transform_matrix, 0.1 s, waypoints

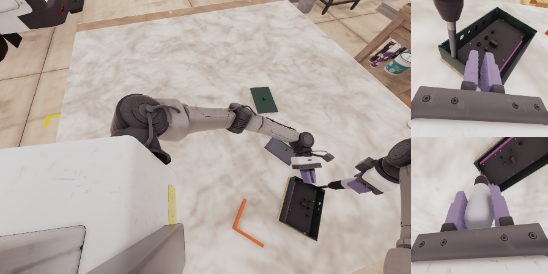R 666 51 993, 9 -19 -98, -89 -46 1, 34. L 625 86 836, -2 -96 -26, -100 2 0, 9. Base. Camera 167 60 1455, 5 42 -91, 99 -12 0
right matrix: 0.450 -0.888 0.092 0.666 -0.868 -0.459 -0.191 0.051 0.212 0.006 -0.977 0.993; gripper: 0.034
left matrix: -0.003 -1.000 -0.023 0.625 -0.264 0.023 -0.964 0.086 0.964 0.004 -0.264 0.836; gripper: 0.009
base: 0.000 0.000 0.000

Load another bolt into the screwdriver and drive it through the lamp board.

right matrix: 0.456 -0.885 0.093 0.667 -0.862 -0.466 -0.199 0.051 0.220 0.011 -0.976 0.993; gripper: 0.013
left matrix: -0.002 -1.000 -0.030 0.625 -0.262 0.030 -0.965 0.086 0.965 0.006 -0.262 0.836
base: 0.000 0.000 0.001
